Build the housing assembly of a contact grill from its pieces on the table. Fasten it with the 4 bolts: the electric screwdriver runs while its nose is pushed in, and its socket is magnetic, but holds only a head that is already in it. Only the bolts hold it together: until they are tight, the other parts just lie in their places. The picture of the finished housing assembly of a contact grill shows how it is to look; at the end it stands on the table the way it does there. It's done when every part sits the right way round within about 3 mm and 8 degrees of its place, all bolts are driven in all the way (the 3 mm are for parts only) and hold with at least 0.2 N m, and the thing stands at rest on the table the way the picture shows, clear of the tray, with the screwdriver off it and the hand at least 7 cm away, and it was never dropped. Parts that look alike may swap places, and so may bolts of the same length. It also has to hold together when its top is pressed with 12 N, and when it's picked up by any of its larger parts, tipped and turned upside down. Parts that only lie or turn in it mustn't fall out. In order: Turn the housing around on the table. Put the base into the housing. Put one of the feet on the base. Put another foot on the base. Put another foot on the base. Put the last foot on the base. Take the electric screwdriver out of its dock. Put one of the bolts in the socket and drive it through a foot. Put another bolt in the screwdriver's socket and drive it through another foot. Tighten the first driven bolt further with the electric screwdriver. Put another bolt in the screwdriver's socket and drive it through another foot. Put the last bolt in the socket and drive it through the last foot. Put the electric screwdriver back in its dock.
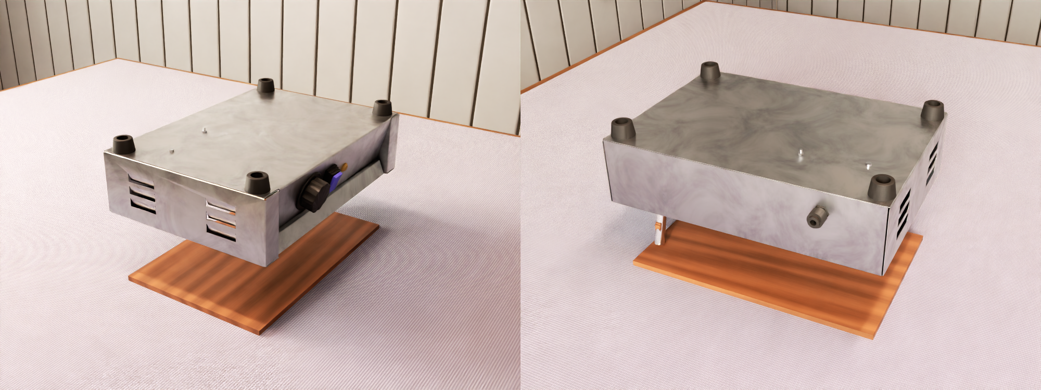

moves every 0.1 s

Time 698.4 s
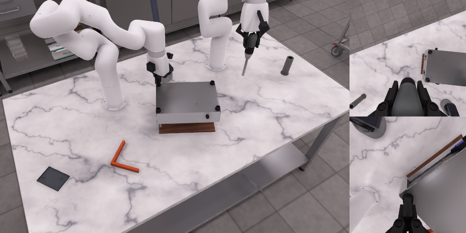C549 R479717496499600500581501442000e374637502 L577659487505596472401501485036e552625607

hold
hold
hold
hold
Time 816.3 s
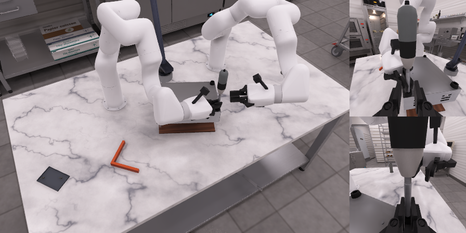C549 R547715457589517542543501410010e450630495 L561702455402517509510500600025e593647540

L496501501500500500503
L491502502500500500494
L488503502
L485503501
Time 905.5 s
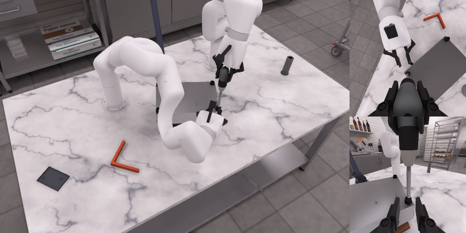C549 R542710443535518592593501464030e471660466 L547677456479594474422500562036e556622579

L500504500
L500502500
L500501500
hold
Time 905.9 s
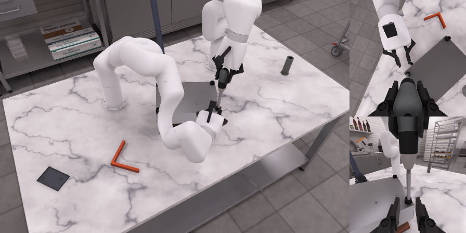C549 R542710443535518592593501464030e471660466 L547678456479594474422500562036e556622579

L499500501
L499501501
L500499500
hold
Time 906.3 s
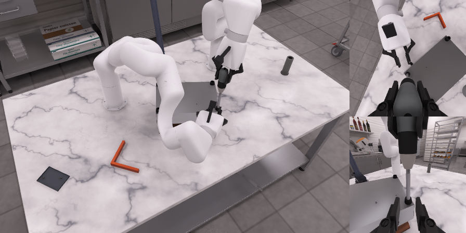C549 R542710443535518592593501464030e471660466 L547678456479594474422500562036e556622579

hold
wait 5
L500499501
hold
hold
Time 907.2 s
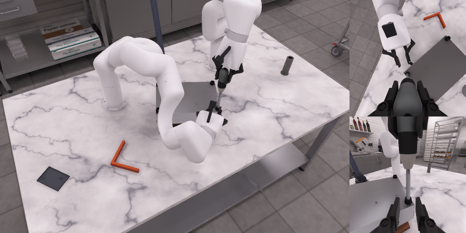C549 R542710443535518592593501464030e471660466 L547678456479594474422499562036e556622579

L500500500
L500500499
L501500499
hold
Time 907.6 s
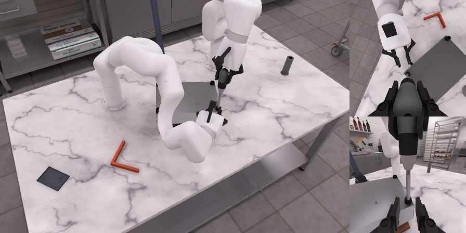C549 R542710443535518592593501464030e471660466 L547678456479594474422499562036e556622579

L500499501
hold
L499500502
L499500501
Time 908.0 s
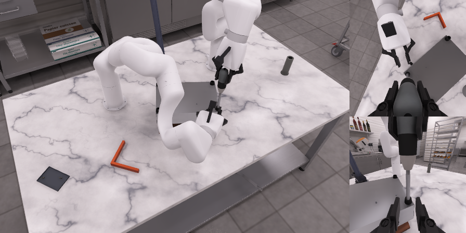C549 R542710443535518592593501464030e471660466 L547679456479594473422500562036e556622580

L499500500
L500500499
L501500498
hold
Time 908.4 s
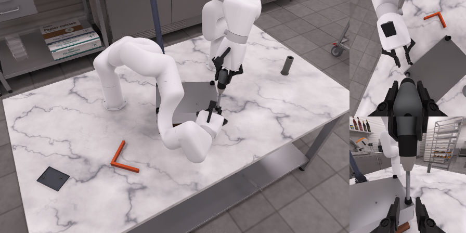C549 R542710443535518592593501464030e471660466 L547679456479594474422499562036e556622579

L501500500
L500500501
L500500502
hold
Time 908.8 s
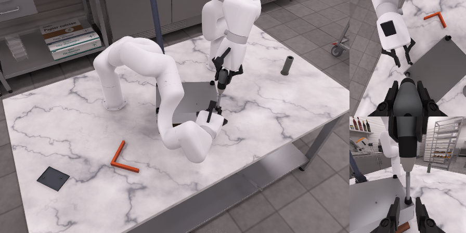C549 R542710443535518592593501464030e471660466 L547679456479594473422500562036e556622580

L500500500
hold
hold
L500500500
